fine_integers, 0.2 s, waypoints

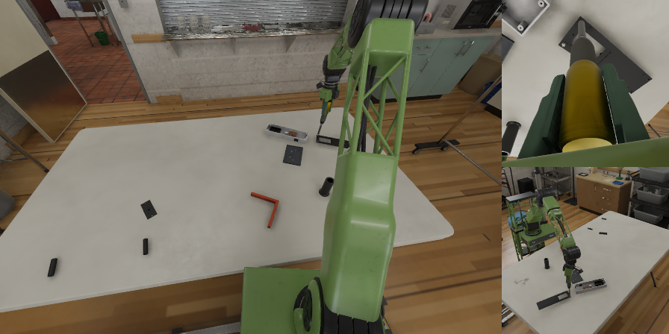R 947 -183 176, -10 -11 -99, 68 -74 2, 35. Base. Head 2 48. Camera 19 197 746, 67 2 -74, 3 -100 0
94671,-18333,17595,28597,11111,-1994,3454,0,0,0,336,8361

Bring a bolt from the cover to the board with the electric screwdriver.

95577,-17727,19171,28611,11106,-1990,2454,19,3,4,341,8361
